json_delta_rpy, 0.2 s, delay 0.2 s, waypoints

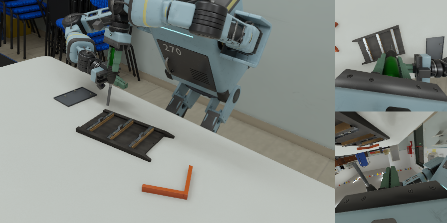R 404 -48 884, -1 99 -15, -100 -2 -2, 2. L 475 -31 984, 24 4 -97, -32 -94 -12, 31. Base. Camera 1242 784 1461, -70 -51 -50, -63 77 8

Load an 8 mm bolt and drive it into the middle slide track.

{"right": {"position": {"x": 0.6, "y": 23.1, "z": -4.0}, "rotation": {"roll": 0.3, "pitch": 0.1, "yaw": -0.1}, "grip": 0.00}, "left": {"position": {"x": -48.5, "y": 16.1, "z": 65.6}, "rotation": {"roll": -2.3, "pitch": 13.1, "yaw": -0.2}, "grip": 0.00}, "base": {"forward": 0.0, "left": -0.3, "turn_left": 0.0}}
